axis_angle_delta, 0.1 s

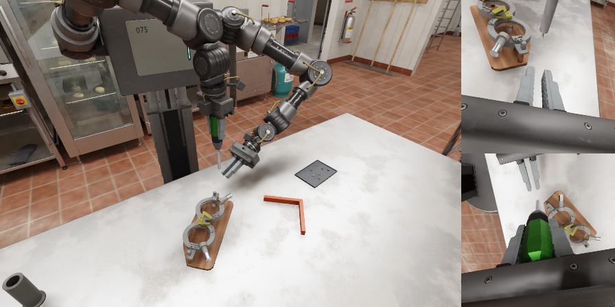R 410 75 256, 0 1 -100, 93 36 1, 33. L 392 109 66, 31 -86 -41, -94 -34 0, 12. Base. Camera 1018 -119 642, -75 29 -59, 38 93 -2

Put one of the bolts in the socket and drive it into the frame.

right position: 3.3 -1.6 -0.3; rotation: -0.01 0.00 -1.00 7.7; gripper: 0.1
left position: 1.4 0.0 0.3; rotation: 0.79 0.28 0.54 2.4; gripper: 0.0
base: 0.0 0.0 0.0
